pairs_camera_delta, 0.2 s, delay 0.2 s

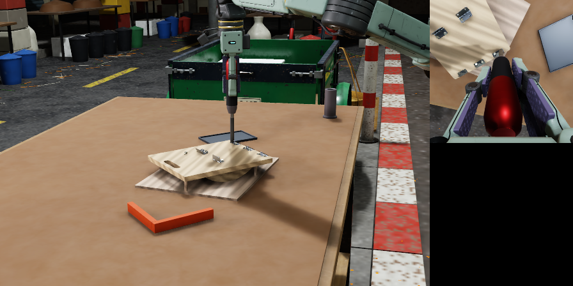R 44 -144 1536, 3 96 28, -3 -28 96, 29. Base. Camera 483, -2 -96 -28

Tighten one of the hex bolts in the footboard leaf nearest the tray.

position x=+0 y=+3 z=+1 rotation rx=+0.0 ry=+0.1 rz=+0.0 grip=-15 | base forward=+0 left=+0 turn_left=+0.0
